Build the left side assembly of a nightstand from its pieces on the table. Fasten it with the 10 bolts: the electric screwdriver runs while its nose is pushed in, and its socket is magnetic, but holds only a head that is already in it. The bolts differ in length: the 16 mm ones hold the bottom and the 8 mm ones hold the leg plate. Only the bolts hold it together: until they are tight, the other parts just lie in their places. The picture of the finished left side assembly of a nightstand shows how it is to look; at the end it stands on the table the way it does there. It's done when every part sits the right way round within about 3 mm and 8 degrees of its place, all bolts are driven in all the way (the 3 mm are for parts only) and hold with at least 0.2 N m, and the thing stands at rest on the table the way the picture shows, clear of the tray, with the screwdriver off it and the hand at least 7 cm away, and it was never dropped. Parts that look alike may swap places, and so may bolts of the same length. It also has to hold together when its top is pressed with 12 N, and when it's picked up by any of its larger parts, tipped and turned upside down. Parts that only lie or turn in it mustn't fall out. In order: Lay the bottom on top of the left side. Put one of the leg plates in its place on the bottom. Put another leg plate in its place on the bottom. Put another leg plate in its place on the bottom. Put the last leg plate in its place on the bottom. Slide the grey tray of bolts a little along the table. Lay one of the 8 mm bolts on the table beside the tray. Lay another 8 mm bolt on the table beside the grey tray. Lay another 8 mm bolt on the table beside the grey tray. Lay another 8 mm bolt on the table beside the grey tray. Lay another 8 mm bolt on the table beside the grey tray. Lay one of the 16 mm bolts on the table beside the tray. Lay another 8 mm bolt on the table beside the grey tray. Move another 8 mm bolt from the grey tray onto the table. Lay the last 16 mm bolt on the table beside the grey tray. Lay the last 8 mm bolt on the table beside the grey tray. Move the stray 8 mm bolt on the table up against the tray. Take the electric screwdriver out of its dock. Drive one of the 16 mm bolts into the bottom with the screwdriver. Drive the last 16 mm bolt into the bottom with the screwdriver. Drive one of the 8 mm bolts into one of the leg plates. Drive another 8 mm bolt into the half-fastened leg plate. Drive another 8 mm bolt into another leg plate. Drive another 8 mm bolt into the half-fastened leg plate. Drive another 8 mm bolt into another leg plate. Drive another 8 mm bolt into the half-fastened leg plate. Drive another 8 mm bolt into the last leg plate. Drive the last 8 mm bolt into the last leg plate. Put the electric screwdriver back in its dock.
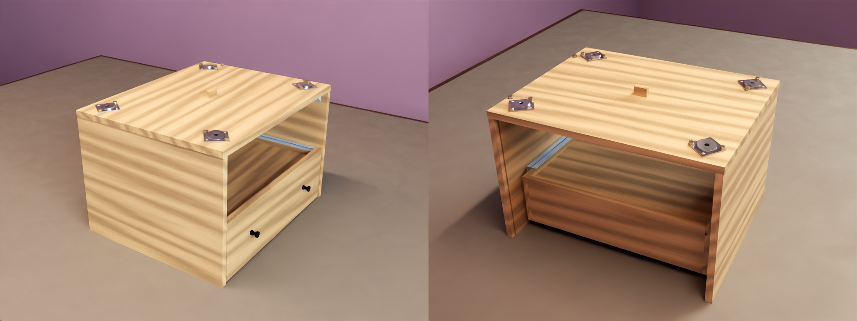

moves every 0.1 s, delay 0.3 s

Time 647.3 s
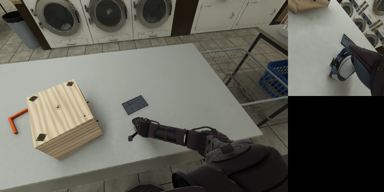C551 R488682337499600500458500591011t514522591i514556591m506536563r491534555l482533550e557613291 E474551

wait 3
R499502500t501502500i500498501
Rt500503499i500497499m500500499
R500502499t501507498i501494498m500500498r500500498l500500498
R500503499t501510496i502491496m500500497
Rt501510496m500500497r500500498l501500498
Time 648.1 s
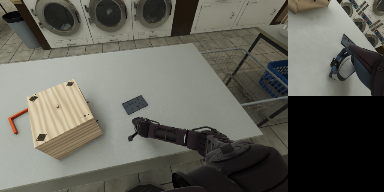C551 R488682337499600500458500591010t514523591i515556591m506536563r491534555l482533550e557613291 E474551

Rm500500497r500500498l501501498
Rm500500497r500500498
Rr500500498l500500498
R499503499m500500497r500500498l500500498
